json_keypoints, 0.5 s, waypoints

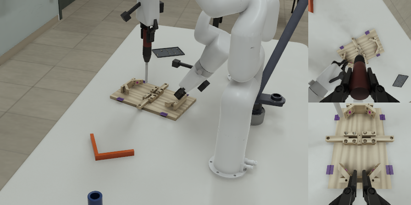R 282 9 75, 53 -15 -83, -28 -96 -1, 11. L 427 8 302, 0 -1 -100, 69 -72 0, 34. Camera 65 1464 896, 19 -84 -51, -97 -24 4
{"right": {"points": [218.7, 27.0, 175.0, 286.7, 24.0, 74.9, 277.9, -6.1, 74.8]}, "left": {"points": [427.2, 9.1, 422.1, 446.0, -11.0, 302.2, 408.7, 27.8, 302.0]}}

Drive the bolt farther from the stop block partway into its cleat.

{"right": {"points": [218.8, 24.4, 169.1, 286.6, 21.1, 68.9, 277.8, -8.9, 68.8]}, "left": {"points": [426.1, 8.0, 390.2, 432.9, 0.2, 270.2, 419.1, 14.6, 270.2]}}
